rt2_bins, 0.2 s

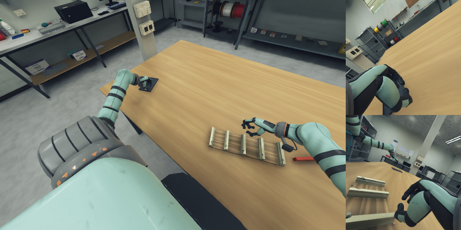R 519 33 49, -30 43 -85, 26 90 36, 4, tips 15 28 91, 15 52 92, 5 36 63. L 429 625 59, 14 -13 -98, -93 -36 -9, 4, tips 15 -28 90, 15 -51 92, 5 -36 62. Base. Head 43 48. Camera 123 56 581, 37 46 -81, 68 -73 -10

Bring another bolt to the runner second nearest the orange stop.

0 128 128 128 128 128 128 242 128 128 128 128 128 128 128 128 128 128 147 128 117 130 154 244 128 128 128 128 128 128 128 128 128 128 128 128 128 128
